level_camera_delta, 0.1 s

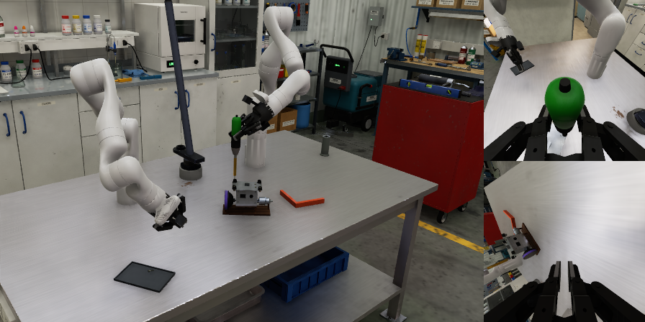R -168 684 1240, 40 73 56, -57 67 -47, 11. L 1 504 1580, -75 56 -36, -43 0 90, 34. Camera 804, 1 36 93, 100 -4 0

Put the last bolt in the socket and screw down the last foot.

R493503490500513514500 L500499500500500500466
